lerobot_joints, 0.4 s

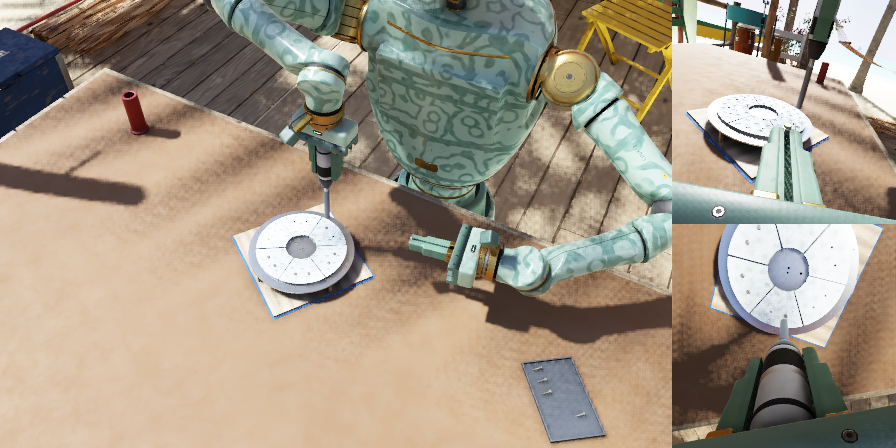R joints 136 28 -107 110 144 -95 104, 461 -93 210, 0 1 -100, 1 -100 -1, 33. L joints 55 63 -66 114 -29 38 -113, 466 108 121, 15 -99 -7, -99 -15 1, 3. Torso joints 201. Base. Camera 1157 340 976, -57 -34 -75, -51 86 0
{"right_j1.pos": 135.8, "right_j2.pos": 28.2, "right_j3.pos": -107.4, "right_j4.pos": 110.5, "right_j5.pos": 143.9, "right_j6.pos": -95.2, "right_j7.pos": 103.7, "right_grip.pos": 30, "left_j1.pos": 55.5, "left_j2.pos": 62.8, "left_j3.pos": -65.6, "left_j4.pos": 113.7, "left_j5.pos": -28.7, "left_j6.pos": 38.3, "left_j7.pos": -112.6, "left_grip.pos": 2, "t1.pos": 200.9, "forward.pos": 0.0, "left.pos": 0.0, "turn_left.pos": 0.0}

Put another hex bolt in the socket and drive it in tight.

{"right_j1.pos": 140.1, "right_j2.pos": 19.0, "right_j3.pos": -105.1, "right_j4.pos": 100.0, "right_j5.pos": 153.2, "right_j6.pos": -99.5, "right_j7.pos": 104.4, "right_grip.pos": 21, "left_j1.pos": 55.5, "left_j2.pos": 62.8, "left_j3.pos": -65.6, "left_j4.pos": 113.7, "left_j5.pos": -28.7, "left_j6.pos": 38.3, "left_j7.pos": -112.6, "left_grip.pos": 5, "t1.pos": 201.0, "forward.pos": 0.0, "left.pos": 0.0, "turn_left.pos": 0.0}
